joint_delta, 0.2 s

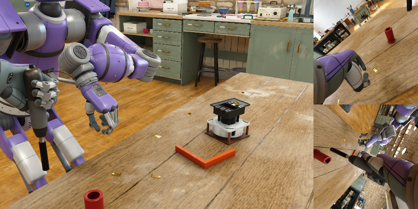R joints 76 59 -7 78 117 -89 -138, 573 -350 1048, 84 40 -38, -48 86 -15, 0, tips 65 96 79, 21 36 81, 5 32 72, -11 30 67. L joints 98 0 -80 108 31 -110 89, 441 -127 868, 0 1 -100, -100 1 0, 2, tips 18 -34 106, 18 -60 108, 7 -44 75, -10 -40 66. Torso joints 350. Base. Camera 1017 -684 1254, -54 77 -36, 82 57 0

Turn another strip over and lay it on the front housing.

R502501498500500498502500t499499502i500500499m500501497r500501497 L533479464466533476613500t500500500i500500500m500500500r500500500 B500500500
